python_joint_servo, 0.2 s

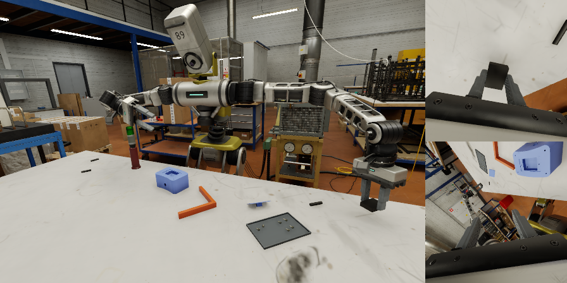R joints 69 68 -65 122 -43 58 -127, 333 -93 268, -15 88 -45, -31 -48 -82, 62. L joints 99 94 -119 68 -86 71 -75, 279 673 54, -2 4 -100, -74 -67 -2, 36. Torso joints 368. Base. Camera 934 491 406, -86 -44 -28, -44 90 -5
right.servo_j([1.201, 1.179, -1.140, 2.129, -0.754, 1.012, -2.212])
right.gripper.move(0.062)
left.servo_j([1.729, 1.641, -2.073, 1.179, -1.494, 1.244, -1.301])
left.gripper.move(0.036)
torso.move(0.368)
base.move(0.000, 0.000, 0.000)

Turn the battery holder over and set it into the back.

right.servo_j([1.220, 1.022, -1.209, 2.032, -0.766, 1.050, -2.012])
left.servo_j([1.725, 1.706, -1.992, 1.457, -1.725, 1.329, -0.835])
left.gripper.move(0.026)
